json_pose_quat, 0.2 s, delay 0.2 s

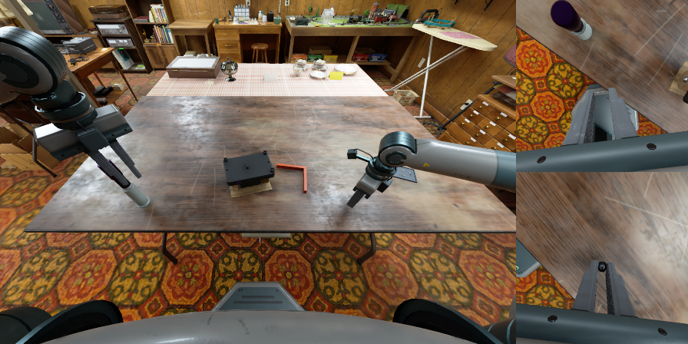R 452 -348 800, 0 0 -100, 70 -71 0, 14. L 407 330 1008, 0 0 -100, 70 -71 0, 22. Base. Head 0 50. Camera 131 0 1354, 64 0 -77, 0 -100 0
{"right": {"position": [0.452, -0.348, 0.800], "rotation": [0.002, -0.926, -0.378, 0.001], "gripper": 0.014}, "left": {"position": [0.407, 0.330, 1.008], "rotation": [0.002, -0.925, -0.380, 0.000], "gripper": 0.022}, "base": [0.000, 0.000, 0.000], "head": [-0.001, 0.871]}

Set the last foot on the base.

{"right": {"position": [0.452, -0.347, 0.805], "rotation": [0.002, -0.926, -0.378, 0.002], "gripper": 0.009}, "head": [-0.001, 0.873]}
